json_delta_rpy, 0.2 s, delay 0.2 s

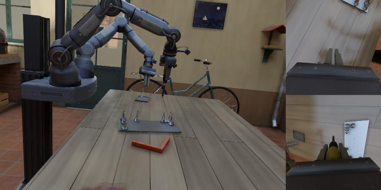R 594 -120 263, 0 31 -95, 17 -94 -31, 35. L 494 193 149, 0 -46 -89, -92 -34 17, 8. Base. Camera 482 -1251 415, 0 97 -23, 100 2 9

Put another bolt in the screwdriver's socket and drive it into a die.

{"right": {"position": {"x": 15.7, "y": -9.2, "z": -28.6}, "rotation": {"roll": -5.7, "pitch": -0.2, "yaw": 0.1}, "grip": 0.00}, "left": {"position": {"x": -7.0, "y": 44.9, "z": -6.3}, "rotation": {"roll": 5.7, "pitch": 3.7, "yaw": 11.4}, "grip": 0.08}}
